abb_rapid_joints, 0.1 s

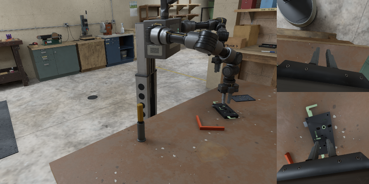R joints 88 23 -117 83 -62 1 29, 560 -219 75, 0 -1 -100, 85 53 0, 25. L joints 94 36 -112 119 -71 -6 139, 440 241 142, 0 -1 -100, 53 85 0, 22. Torso joints 768. Base. Camera 598 -1422 624, -45 80 -39, 88 48 -5
T_ROB_R: MoveAbsJ [88.4,22.6,-117.4,83.1,-62.3,1.5,29.1], vmax, fine, tool0;
T_ROB_R: g_MoveTo 24.7;
T_ROB_L: MoveAbsJ [93.9,35.7,-111.5,118.9,-71.2,-6.3,139.3], vmax, fine, tool0;
T_ROB_L: g_MoveTo 21.6;
Set_torso [767.9];
Set_base [0.0,0.0,0.0];

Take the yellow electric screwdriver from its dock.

T_ROB_R: MoveAbsJ [88.4,22.6,-117.4,83.1,-62.4,1.6,29.1], vmax, fine, tool0;
